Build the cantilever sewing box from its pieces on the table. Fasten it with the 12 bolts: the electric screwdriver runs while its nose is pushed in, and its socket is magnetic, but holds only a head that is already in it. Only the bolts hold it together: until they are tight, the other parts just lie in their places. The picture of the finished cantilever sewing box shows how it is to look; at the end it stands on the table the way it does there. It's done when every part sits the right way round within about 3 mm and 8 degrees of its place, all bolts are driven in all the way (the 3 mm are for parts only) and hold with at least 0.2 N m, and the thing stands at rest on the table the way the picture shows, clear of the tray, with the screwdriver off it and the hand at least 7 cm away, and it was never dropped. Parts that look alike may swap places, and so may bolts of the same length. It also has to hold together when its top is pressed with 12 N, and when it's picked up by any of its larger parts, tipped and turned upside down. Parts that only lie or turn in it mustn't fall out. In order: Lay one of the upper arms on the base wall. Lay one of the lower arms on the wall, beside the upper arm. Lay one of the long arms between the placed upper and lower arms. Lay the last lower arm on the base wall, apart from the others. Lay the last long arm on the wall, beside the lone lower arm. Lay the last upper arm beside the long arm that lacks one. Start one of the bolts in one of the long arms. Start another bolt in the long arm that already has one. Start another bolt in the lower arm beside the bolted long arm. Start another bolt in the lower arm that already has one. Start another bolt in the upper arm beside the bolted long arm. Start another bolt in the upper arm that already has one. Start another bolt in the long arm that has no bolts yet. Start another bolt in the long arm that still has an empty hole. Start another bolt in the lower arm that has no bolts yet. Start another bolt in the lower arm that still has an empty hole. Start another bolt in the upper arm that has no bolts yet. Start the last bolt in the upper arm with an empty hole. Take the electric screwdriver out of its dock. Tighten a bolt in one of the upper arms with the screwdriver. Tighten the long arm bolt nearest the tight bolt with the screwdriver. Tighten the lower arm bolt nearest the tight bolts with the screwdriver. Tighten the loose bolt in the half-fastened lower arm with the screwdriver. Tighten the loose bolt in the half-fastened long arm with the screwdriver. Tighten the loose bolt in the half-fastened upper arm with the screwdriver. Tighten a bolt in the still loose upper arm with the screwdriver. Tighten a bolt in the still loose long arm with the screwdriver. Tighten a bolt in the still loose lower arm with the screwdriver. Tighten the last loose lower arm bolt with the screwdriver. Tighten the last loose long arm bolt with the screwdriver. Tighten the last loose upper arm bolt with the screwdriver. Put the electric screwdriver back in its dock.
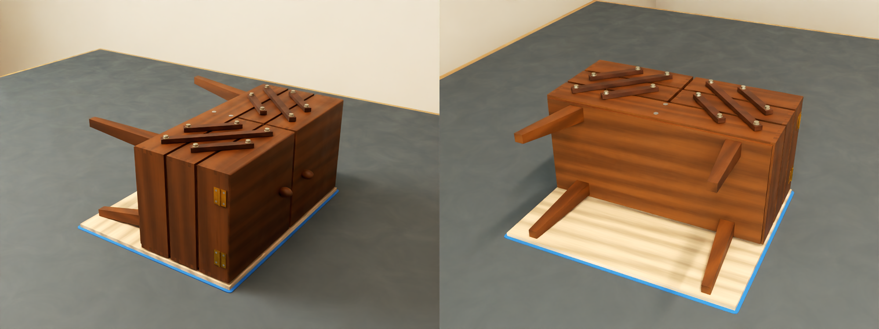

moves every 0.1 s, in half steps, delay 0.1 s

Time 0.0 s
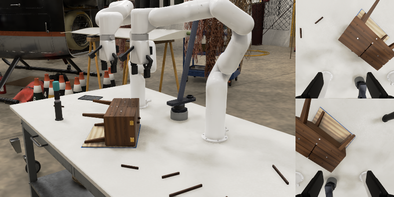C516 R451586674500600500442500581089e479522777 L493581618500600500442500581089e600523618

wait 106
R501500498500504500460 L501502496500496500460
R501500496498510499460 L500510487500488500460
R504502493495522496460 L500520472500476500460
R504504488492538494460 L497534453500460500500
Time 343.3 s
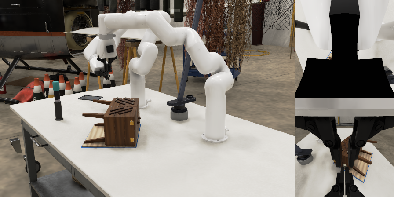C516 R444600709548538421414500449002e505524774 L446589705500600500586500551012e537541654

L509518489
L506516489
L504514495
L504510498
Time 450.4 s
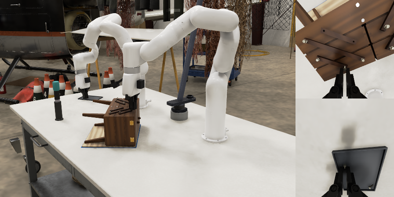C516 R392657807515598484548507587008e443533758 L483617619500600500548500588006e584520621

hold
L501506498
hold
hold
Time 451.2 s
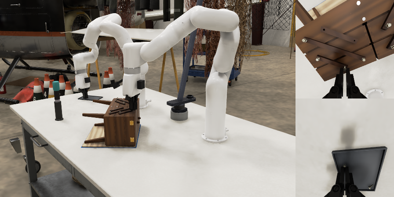C516 R392657808515598484548507587002e443533758 L484618619500600500548500588006e584520621

L499502502
R500498500
R501488498
R502474501
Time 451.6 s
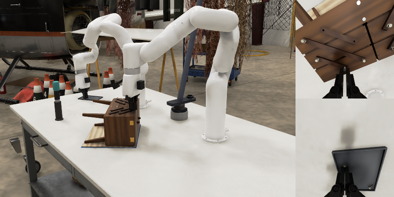C516 R392657807515597484548507587002e443533758 L484618619500600500548500588006e584520621

R502458501
R501452498 L497502500
R498456499 L500502500
R499468502
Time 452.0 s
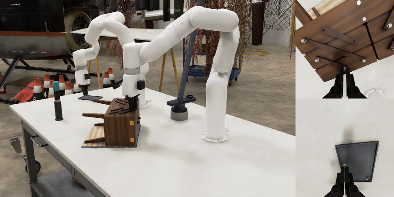C516 R392649807514598484548507587002e448530759 L483618619500600500548500588006e583520621

R499480502
R500490500 L502502501
R498496499 L500504500
hold
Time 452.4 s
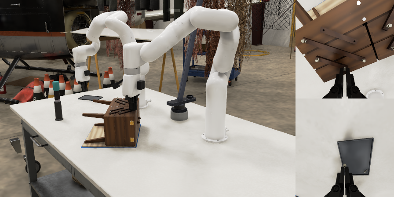C516 R392644807515598484548507587002e451528759 L484618619500600500548500588006e584520621

hold
L500504500
hold
hold
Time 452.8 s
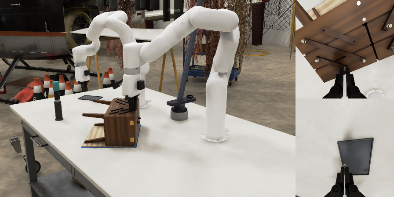C516 R392644807515598484548507587002e451528759 L483618619500600500548500588006e584520621

hold
hold
hold
L503502500
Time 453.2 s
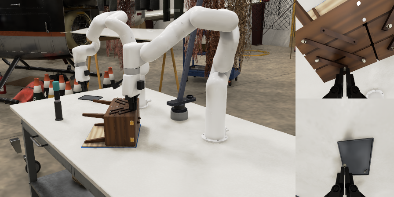C516 R392644807515598484548507587002e451528759 L483618619500600500548500588006e583520621

hold
L503502500
L502502501
L500502503
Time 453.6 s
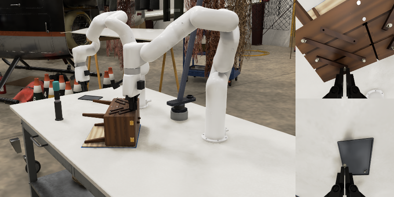C516 R392644807515597484548507587002e451528759 L484618619500600500548500588006e584520621

L497502503
L499502502
L501502498
L503502497
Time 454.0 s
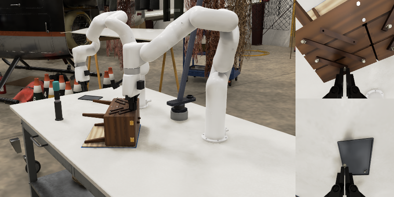C516 R392644807515598484548507587002e451528759 L483618619500600500548500588006e583520621

L505500497
L503502500
L499502504
L495502506
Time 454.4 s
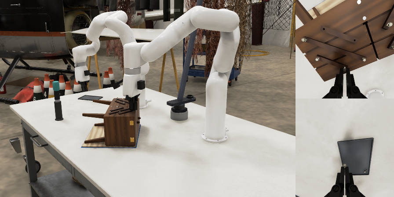C516 R392644807515597484548507587002e451528759 L484618619500600500548500588006e584520621

hold
L500500500
L503500497
hold
